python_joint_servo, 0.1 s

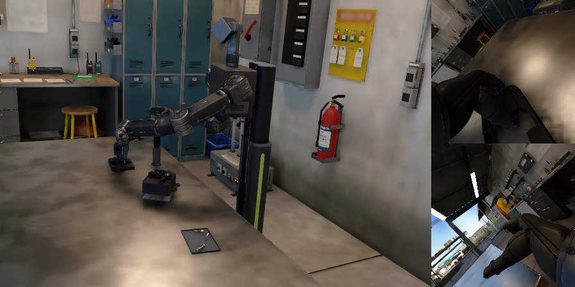R joints -17 12 57 92 119 -58 -8, 359 -504 150, 76 64 6, 63 -76 16, 81, tips 13 -11 103, 17 86 105, 3 90 105, -10 90 102, -24 88 86. L joints 61 16 -78 57 95 -52 -55, 572 8 21, 0 0 -100, -13 99 0, 68, tips 13 1 104, 17 -80 106, 3 -80 106, -10 -81 102, -23 -81 89. Torso joints 713. Base. Camera 650 1998 699, -25 -93 -28, -97 24 6
right.servo_j([-0.291, 0.213, 0.994, 1.604, 2.071, -1.004, -0.137])
right.gripper.move(0.081)
right.move_thumb(0.013, -0.011, 0.103)
right.move_index(0.017, 0.086, 0.105)
right.move_middle(0.003, 0.090, 0.105)
right.move_ring(-0.010, 0.090, 0.102)
right.move_little(-0.024, 0.088, 0.086)
left.servo_j([1.067, 0.287, -1.364, 0.998, 1.665, -0.914, -0.967])
left.gripper.move(0.068)
left.move_thumb(0.013, 0.001, 0.104)
left.move_index(0.017, -0.080, 0.106)
left.move_middle(0.003, -0.080, 0.106)
left.move_ring(-0.010, -0.081, 0.102)
left.move_little(-0.023, -0.081, 0.089)
torso.move(0.713)
base.move(0.000, 0.000, 0.000)

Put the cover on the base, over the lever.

right.servo_j([-0.292, 0.214, 0.994, 1.604, 2.071, -1.003, -0.135])
right.move_thumb(0.013, -0.011, 0.104)
right.move_index(0.017, 0.089, 0.104)
right.move_middle(0.004, 0.090, 0.105)
right.move_ring(-0.011, 0.090, 0.102)
right.move_little(-0.023, 0.088, 0.086)
left.servo_j([1.058, 0.279, -1.362, 0.980, 1.666, -0.909, -0.982])
left.move_thumb(0.013, 0.001, 0.105)
left.move_little(-0.024, -0.081, 0.089)
